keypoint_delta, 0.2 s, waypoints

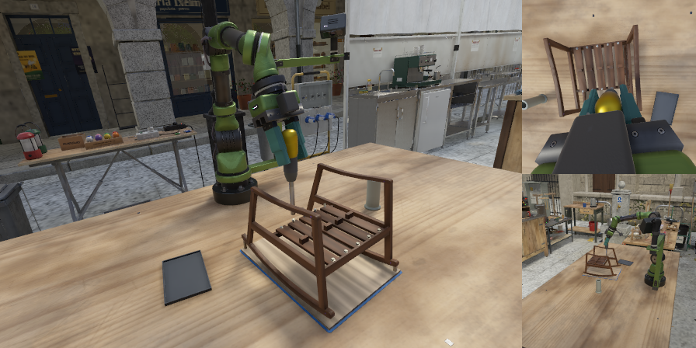R 47 155 507, 23 93 -29, -78 0 -63, 39. Camera 416, -3 35 94, 100 9 0

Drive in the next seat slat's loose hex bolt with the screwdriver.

R501508500492501494507500506
